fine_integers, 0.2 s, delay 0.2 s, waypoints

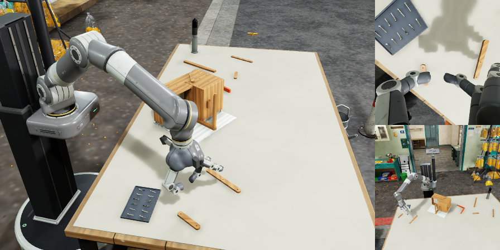R 687 -294 95, 4 8 -100, 58 81 9, 27, tips 0 -27 158, 30 122 159, 0 24 160, -30 122 159. Base. Camera 883 -1075 855, -20 81 -55, 97 24 0
68668,-29355,9468,9577,29705,1454,2698,0,-2660,15760,3034,12247,15903,0,2368,16012,-3034,12242,15908,0,0,0

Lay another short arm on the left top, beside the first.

69989,-32629,7732,8750,29824,1599,2671,0,-2648,15765,3034,12568,15586,0,2379,16004,-3034,12566,15587,-1,0,9
